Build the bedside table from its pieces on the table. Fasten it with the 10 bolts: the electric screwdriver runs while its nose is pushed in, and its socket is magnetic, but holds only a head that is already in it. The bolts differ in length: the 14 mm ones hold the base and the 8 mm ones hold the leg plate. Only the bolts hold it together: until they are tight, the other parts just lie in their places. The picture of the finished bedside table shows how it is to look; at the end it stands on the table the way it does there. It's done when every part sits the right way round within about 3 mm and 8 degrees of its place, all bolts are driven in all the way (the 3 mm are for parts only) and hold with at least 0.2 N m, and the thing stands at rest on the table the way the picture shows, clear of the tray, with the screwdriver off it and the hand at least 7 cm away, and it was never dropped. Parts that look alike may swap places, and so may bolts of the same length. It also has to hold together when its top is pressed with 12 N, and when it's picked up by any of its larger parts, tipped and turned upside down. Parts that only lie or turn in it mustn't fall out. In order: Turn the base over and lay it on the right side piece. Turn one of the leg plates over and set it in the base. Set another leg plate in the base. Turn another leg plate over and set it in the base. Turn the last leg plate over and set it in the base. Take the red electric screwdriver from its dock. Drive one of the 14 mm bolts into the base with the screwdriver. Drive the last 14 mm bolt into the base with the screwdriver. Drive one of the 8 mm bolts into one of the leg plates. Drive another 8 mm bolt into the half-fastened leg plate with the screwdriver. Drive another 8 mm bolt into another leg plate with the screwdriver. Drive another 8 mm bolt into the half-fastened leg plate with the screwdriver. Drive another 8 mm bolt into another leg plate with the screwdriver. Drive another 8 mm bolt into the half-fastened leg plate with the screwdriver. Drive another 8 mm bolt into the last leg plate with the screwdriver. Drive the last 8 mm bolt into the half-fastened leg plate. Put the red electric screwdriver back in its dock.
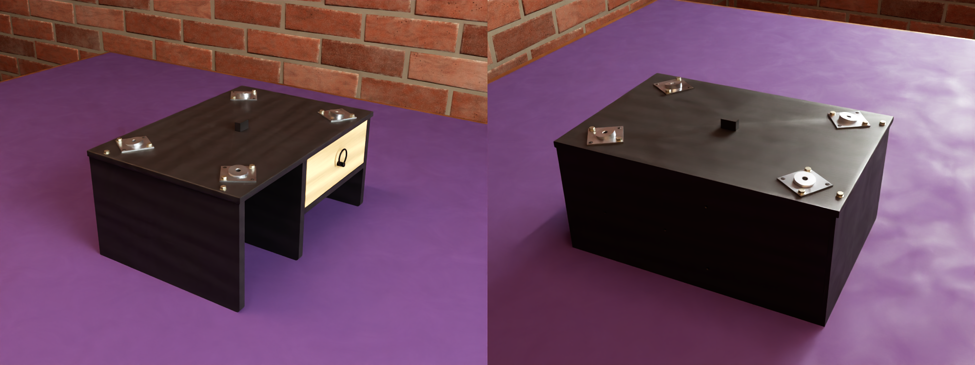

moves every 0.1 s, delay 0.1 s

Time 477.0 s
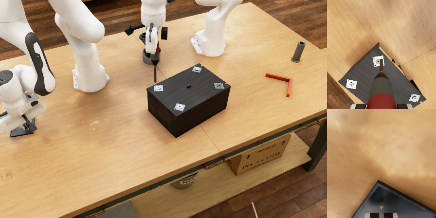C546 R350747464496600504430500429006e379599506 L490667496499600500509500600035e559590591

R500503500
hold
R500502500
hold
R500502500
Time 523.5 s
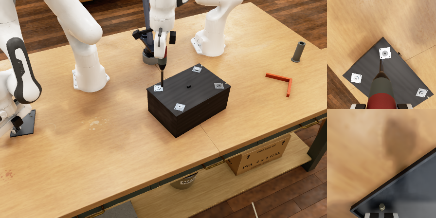C546 R340748459505600497545500589006e373601507 L498667489498600500509500600036e560590590

R501503500
R500503500
hold
R500501500
hold
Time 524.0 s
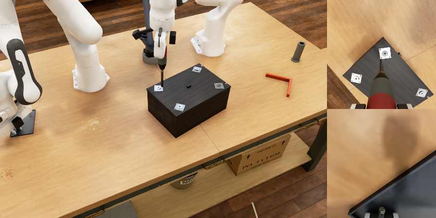C546 R340749459505600497545500589006e372602506 L498667489498600500509500600036e560590590

R500501501500500500497
hold
hold
hold
hold
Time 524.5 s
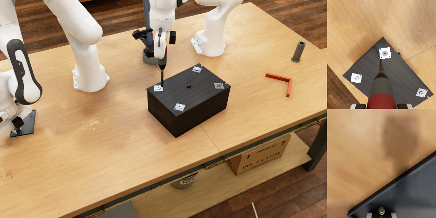C546 R340749460505600497545500589002e372602506 L498667489498600500509500600036e560590590

R500500500500500500507
hold
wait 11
R500499500500500500504
R500496500
R500491500
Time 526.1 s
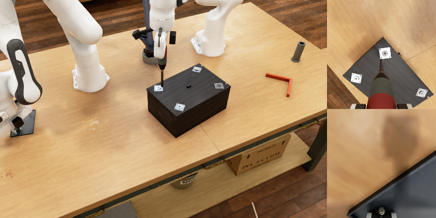C546 R340748460505600497545500589003e373602506 L498667489498600500509500600036e560590590

R500485500
R500483500
R500486499
R500492499
hold
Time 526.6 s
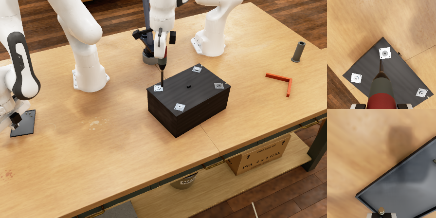C546 R340742459505600497545501589002e377597510 L498667489498600500509500600036e560590590

hold
hold
hold
hold
hold
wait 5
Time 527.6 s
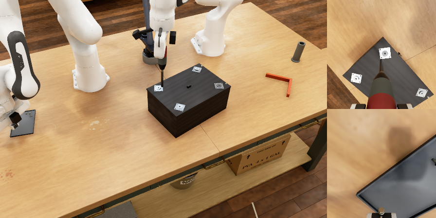C546 R340742459505600497545500589002e377597510 L498667489498600500509500600036e560590590

hold
hold
hold
hold
hold
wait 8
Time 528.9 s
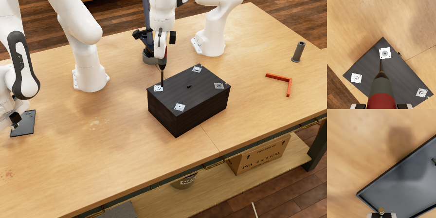C546 R340742459505600497545500589002e377597510 L498667489498600500509500600036e560590590

L500500500
L499505500
L499511500
L500511501
L500505501
L500500500
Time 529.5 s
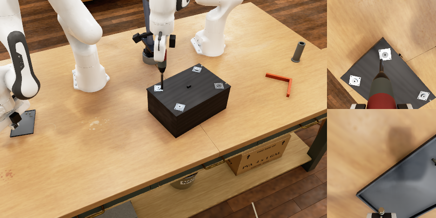C546 R340742459505600497545500589002e377597510 L498671489498600500510500600036e560591589

hold
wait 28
R500499500
R501495500500499500500
R503492500500497499500
R508489500500492498500
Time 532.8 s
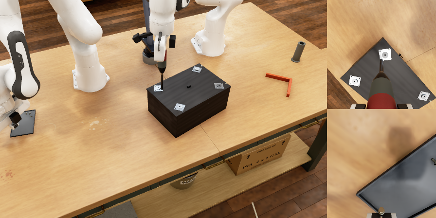C546 R341740459505600497544501590002e378596512 L498671489498600500510500600036e560591589

R515490499500488497500
R519489498499484497500
R522490498500482497500
R522490497499482497500
R523491496499482496500
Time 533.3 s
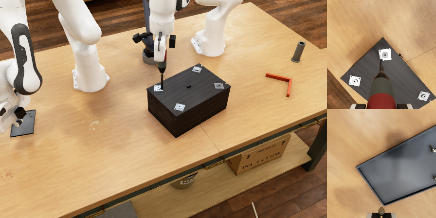C546 R349735459510600498520500598002e384592516 L498671489498600500510500600036e560591588

R522492496499481496500
R522492496499481496500
R522492495499482496500
R521491493498482496500
R522491493498482495500
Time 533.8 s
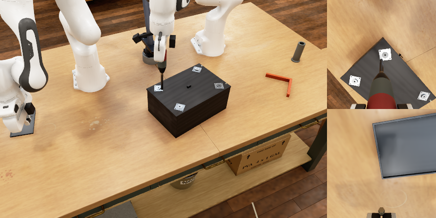C546 R360731457516599500489502599002e389590518 L498671489498600500510500600036e560591589

R522492493498482495500
R521492492498482496500
R521492491497482496500
R521492491497482496500
R523492492497482495500
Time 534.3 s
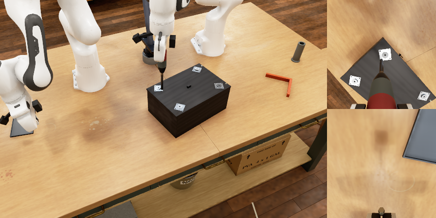C546 R371727453523597502457508590002e394589519 L498671489498600500510500600036e560591589

R523492492496482495500
R523492492496482495500
R523492493496482495500
R525492494496482495500
R525492494495482495500 L500502500
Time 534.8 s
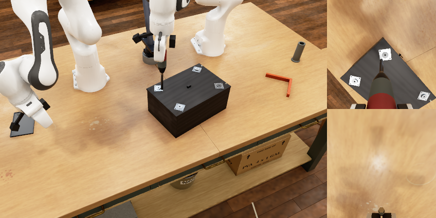C546 R384722448530595505429519568002e400588521 L498671489498600500510500600036e560591589

R525492495495483495500 L500504500
R525491495495483495500 L500504500
R526491497495483495500 L500504500
R526492498495483495500 L500505500
R527492499494483495500 L501505500
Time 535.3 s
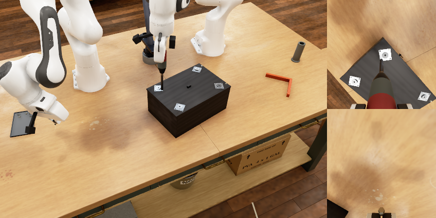C546 R398718446537593507414531540002e405587523 L497672489498600500510500600036e560591588

R526492499494483495500
R525492499494483495500
R525492499494483494500 L500504500
R526492500494483494500
R525491501493483494500
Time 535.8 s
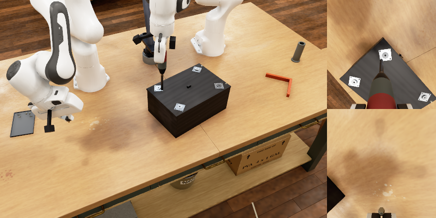C546 R410714446542590509409541510002e408586525 L498673489498600500509500600036e560591588

R526491502493484494500
R525491502493484494500
R525491503492484494500 L500504501
R524491504492484494500
R524492505492484494500 L500505500
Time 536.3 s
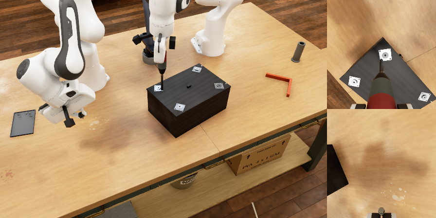C546 R424709447549586511418550474002e414586530 L498673489498600500509500600035e560591588

R523492505492484494500e511500508
R523491505492484494500 L500504500
R523491505491485494500
R524491505491485494500 L500504501
R524492506491485494500
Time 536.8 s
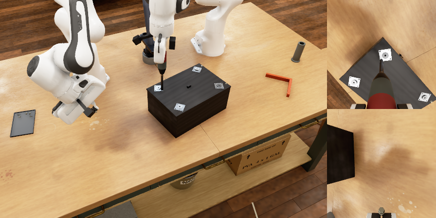C546 R437705450554583513435551444002e419586535 L497673489498600500509500600035e560591588

R523492505491485493500 L500504500
R522492504491485493500
R521492504490485493500 L500505500
R522492504490486493500
R522492505490486493500 L501504500
